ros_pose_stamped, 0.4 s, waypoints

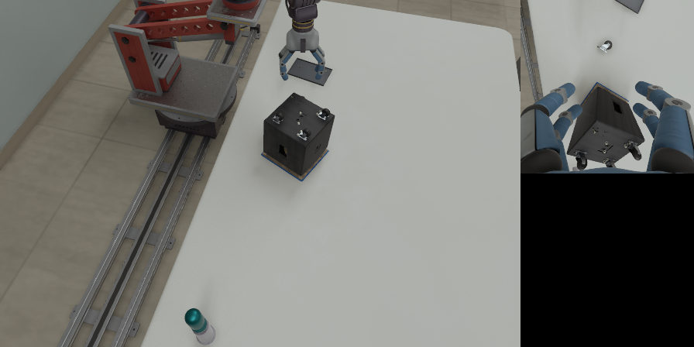R 655 -492 195, 9 -7 -99, 97 23 7, 87, tips 19 -54 147, 18 49 147, -18 48 147, -18 -49 147. Base. Camera 774 -1386 1001, -15 52 -84, 96 27 0
pose: {position: {x: 0.6550, y: -0.4920, z: 0.1949}, orientation: {x: 0.620, y: 0.782, z: -0.001, w: 0.057}}
gripper: {position: 0.0867}
thumb: {thumb_x: 0.0186, thumb_y: -0.0540, thumb_z: 0.1468}
index: {index_x: 0.0184, index_y: 0.0486, index_z: 0.1469}
middle: {middle_x: -0.0184, middle_y: 0.0484, middle_z: 0.1470}
ring: {ring_x: -0.0184, ring_y: -0.0486, ring_z: 0.1470}
base: {forward: 0.0000, left: 0.0000, turn_left: 0.000}

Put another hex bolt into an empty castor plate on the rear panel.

pose: {position: {x: 0.6635, y: -0.5061, z: 0.2014}, orientation: {x: 0.803, y: 0.591, z: 0.011, w: 0.070}}
gripper: {position: 0.0577}
thumb: {thumb_x: 0.0186, thumb_y: -0.0402, thumb_z: 0.1428}
index: {index_x: 0.0184, index_y: 0.0305, index_z: 0.1309}
middle: {middle_x: -0.0184, middle_y: 0.0302, middle_z: 0.1309}
ring: {ring_x: -0.0184, ring_y: -0.0304, ring_z: 0.1309}
